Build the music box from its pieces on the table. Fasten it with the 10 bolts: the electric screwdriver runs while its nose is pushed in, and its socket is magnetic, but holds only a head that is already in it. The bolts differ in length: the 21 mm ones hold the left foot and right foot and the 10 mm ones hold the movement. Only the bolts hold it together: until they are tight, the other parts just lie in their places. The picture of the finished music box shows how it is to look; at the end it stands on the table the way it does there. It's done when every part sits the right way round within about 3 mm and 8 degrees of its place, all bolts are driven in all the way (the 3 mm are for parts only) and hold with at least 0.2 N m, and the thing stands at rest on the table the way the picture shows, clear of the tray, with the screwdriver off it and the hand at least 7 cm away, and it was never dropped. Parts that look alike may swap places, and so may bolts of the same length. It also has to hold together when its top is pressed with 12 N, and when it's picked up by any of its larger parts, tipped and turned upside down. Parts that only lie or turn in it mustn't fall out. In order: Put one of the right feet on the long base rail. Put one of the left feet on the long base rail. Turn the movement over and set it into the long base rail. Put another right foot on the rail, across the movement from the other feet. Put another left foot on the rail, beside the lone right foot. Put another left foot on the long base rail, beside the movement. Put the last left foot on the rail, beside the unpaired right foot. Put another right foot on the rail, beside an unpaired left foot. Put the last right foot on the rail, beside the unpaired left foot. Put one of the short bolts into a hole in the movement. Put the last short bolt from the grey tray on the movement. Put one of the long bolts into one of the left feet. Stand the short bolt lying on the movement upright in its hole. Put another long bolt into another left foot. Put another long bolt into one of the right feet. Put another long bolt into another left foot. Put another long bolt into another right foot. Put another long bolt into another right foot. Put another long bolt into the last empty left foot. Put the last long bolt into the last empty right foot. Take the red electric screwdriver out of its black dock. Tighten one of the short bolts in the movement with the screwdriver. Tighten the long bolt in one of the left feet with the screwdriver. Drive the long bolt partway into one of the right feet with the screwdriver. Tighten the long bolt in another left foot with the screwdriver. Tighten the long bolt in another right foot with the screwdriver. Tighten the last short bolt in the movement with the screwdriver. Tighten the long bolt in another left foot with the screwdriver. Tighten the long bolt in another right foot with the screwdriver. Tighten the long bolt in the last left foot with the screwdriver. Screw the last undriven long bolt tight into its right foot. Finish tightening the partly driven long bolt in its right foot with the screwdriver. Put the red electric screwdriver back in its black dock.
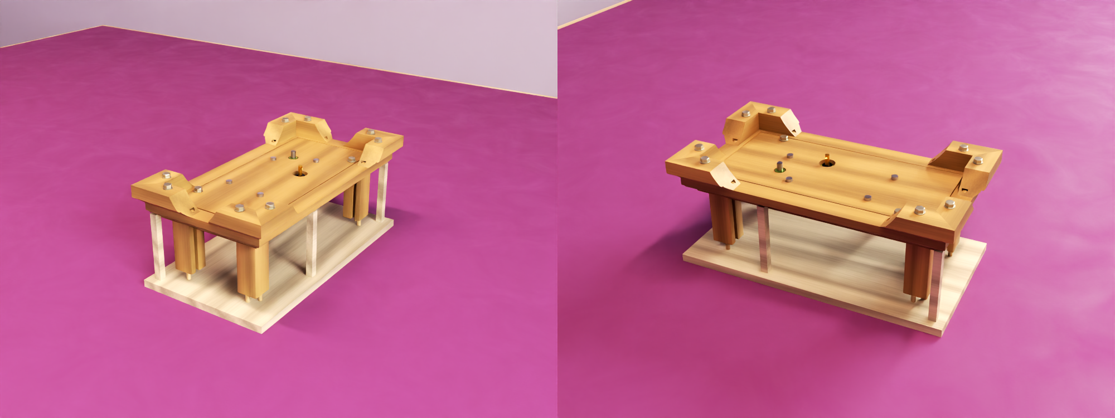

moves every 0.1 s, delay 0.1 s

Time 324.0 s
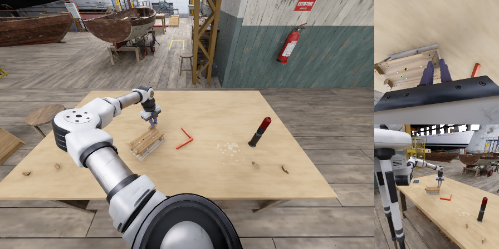C547 R448646384500600500565500576016e431561299 E500546

R500500500
hold
hold
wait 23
R498503500
R497507500
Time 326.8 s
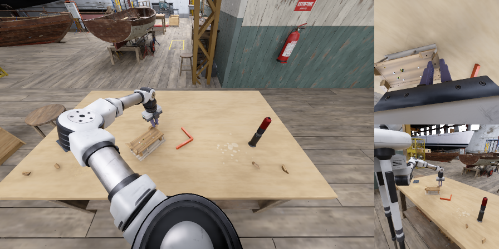C547 R449647385500600500565500576016e431561300 E500546

R497509500
R498508500
R499505500
R500504500
R500504500
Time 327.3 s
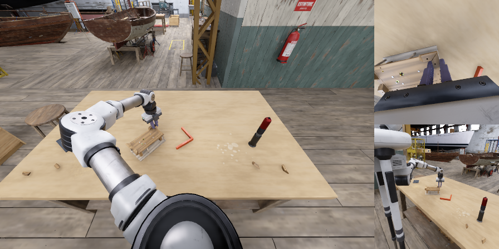C547 R447650385500600500565500576016e431563300 E500546

R500504500
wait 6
R500502499500500500515
R500502499500500500509
hold
hold
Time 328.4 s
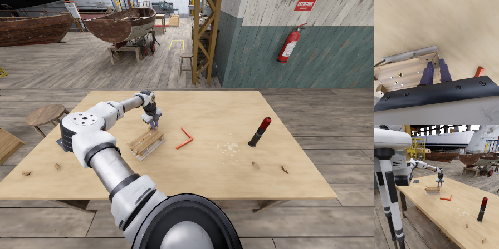C546 R448651385500600500565500576016e431564300 E500546

hold
hold
R500497500
R500492501
R500487501
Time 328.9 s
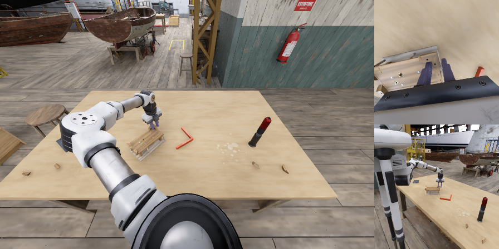C547 R447651385500600500565500576025e431564300 E500546

R500483500
R500484500
R500491500
hold
hold
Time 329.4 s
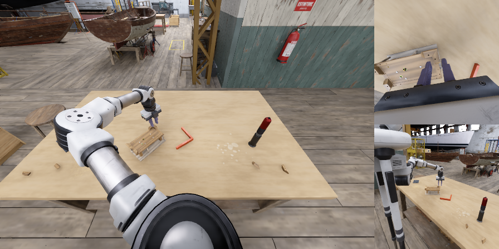C547 R448644385500600500565500576025e431560299 E500546

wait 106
R501499499
R507493497
R516486494500500500506
R531484488
R543486484500501500510
R550490482
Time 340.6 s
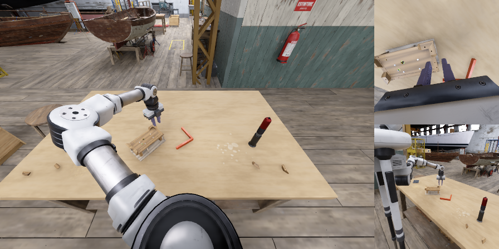C547 R455640382500600500565500576031e431556298 E500546

R552493482499501500503
R550495481e506495505
R548496481500501499500e503502505
R547499482500501499500
R549501482
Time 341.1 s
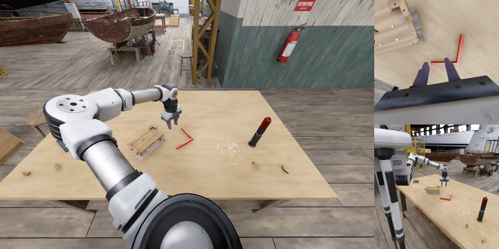C547 R481636372499600500566500575038e434551299 E500546

R550503482500501500500
R550504480500502500505e515501515
R550503480e512513517
R551502480499501499500
R549504480499501499497
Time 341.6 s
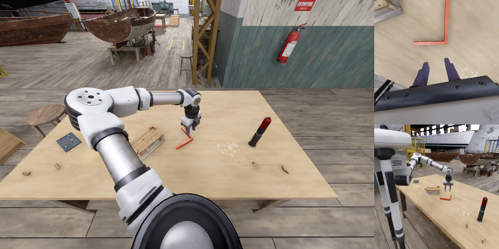C547 R511637360500600500568500573043e443552309 E500546

R548505480500501500500
R549505481500501500500
R551506482500501500507
R551506482
R550506482500501499500
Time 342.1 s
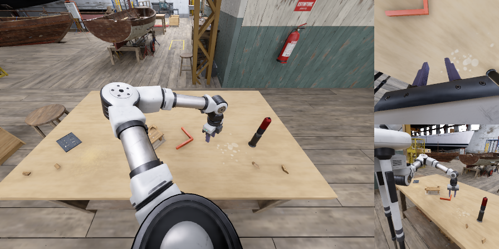C547 R535640351499600500569500572040e456552318 E500546

R549506483e536509518
R549506484500501500500
R548508483500501500500
R548510481
R547512481500501499500
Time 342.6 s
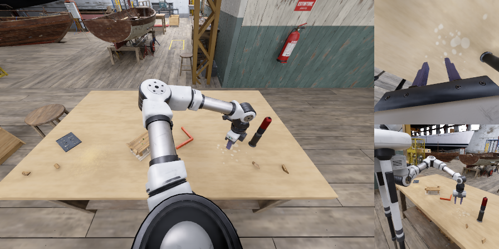C547 R561643342500600500570500571040e477556327 E500546

R547513482
R547516483500502500500
R547519482
R546522482
R540525483500501499500
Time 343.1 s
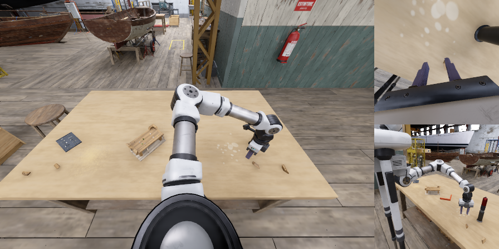C547 R587651332500600499572501570040e502563332 E500546

R527524489
R515520495
R506511498
R502504499
hold
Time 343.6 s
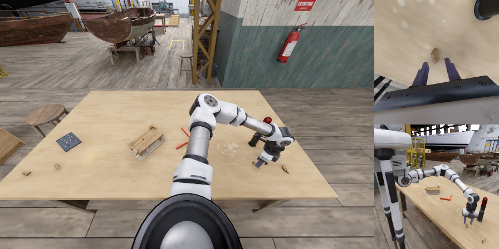C547 R600662326500600499572500569040e515570332 E500546

hold
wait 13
R500502501
R499509504
R498515506
R499516504
